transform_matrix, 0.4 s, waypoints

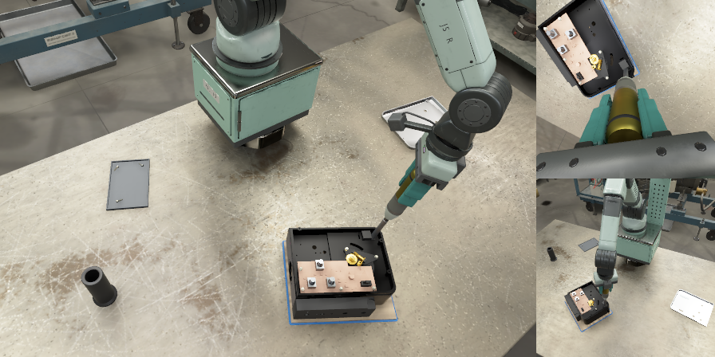R 482 19 229, -5 -13 -99, -65 76 -7, 33. Camera 662 -489 829, -46 40 -80, 57 82 8
matrix: -0.759 -0.649 -0.050 0.482 -0.639 0.757 -0.132 0.019 0.124 -0.068 -0.990 0.229; gripper: 0.033

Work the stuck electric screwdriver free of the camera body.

matrix: -0.766 -0.643 0.007 0.476 -0.640 0.761 -0.109 0.015 0.065 -0.088 -0.994 0.232; gripper: 0.000
